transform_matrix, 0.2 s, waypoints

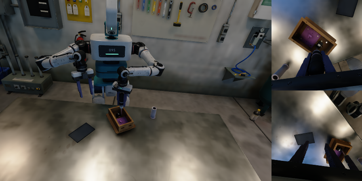R 433 -188 229, 19 9 -98, -42 91 0, 60. L 458 51 149, 1 1 -100, -45 -89 -1, 34. Base. Camera 1312 -71 855, -80 20 -56, 19 98 9
right matrix: -0.887 -0.420 0.190 0.433 -0.411 0.908 0.088 -0.188 -0.210 0.000 -0.978 0.229; gripper: 0.060
left matrix: 0.892 -0.453 0.006 0.458 -0.453 -0.891 0.006 0.051 0.003 -0.008 -1.000 0.149; gripper: 0.034
base: 0.000 0.000 0.000

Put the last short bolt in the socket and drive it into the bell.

right matrix: -0.888 -0.420 0.189 0.434 -0.410 0.908 0.088 -0.188 -0.209 0.001 -0.978 0.229
left matrix: 0.891 -0.454 0.002 0.458 -0.454 -0.891 -0.003 0.051 0.003 0.002 -1.000 0.144; gripper: 0.024
